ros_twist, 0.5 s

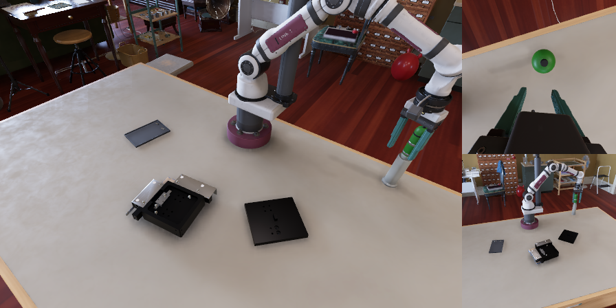R -16 479 175, 0 1 -100, 36 93 1, 50. Camera 693 424 652, -59 -43 -68, -60 80 1

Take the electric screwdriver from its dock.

twist: {linear: {x: -0.047, y: 0.017, z: -0.018}, angular: {x: 0.00, y: 0.00, z: 0.00}}
gripper: {position: 0.050}
